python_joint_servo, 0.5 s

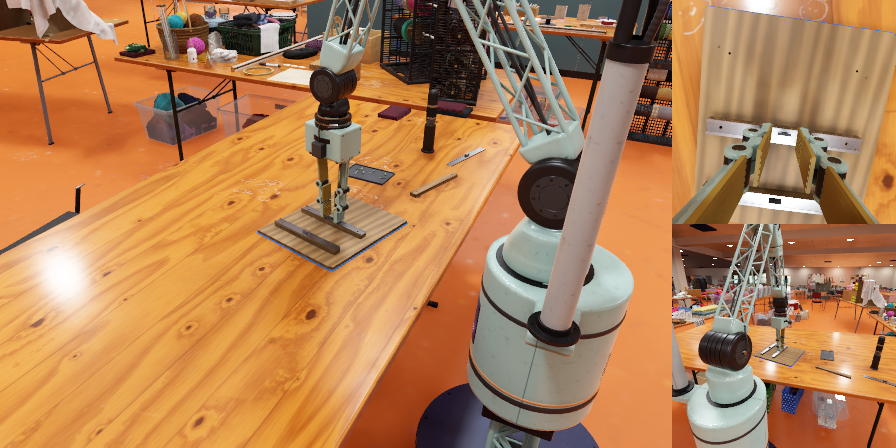R joints 7 29 134 -1 18 99, 565 -61 50, 0 0 -100, -97 25 0, 34. Torso joints 5. Base. Camera -5 1043 728, 39 -77 -50, -89 -46 1
arm.servo_j([0.115, 0.499, 2.331, -0.011, 0.314, 1.724])
arm.gripper.move(0.034)
torso.move(0.005)
base.move(0.000, 0.000, 0.000)

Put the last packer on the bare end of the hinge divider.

arm.servo_j([0.116, 0.434, 2.313, -0.009, 0.397, 1.720])
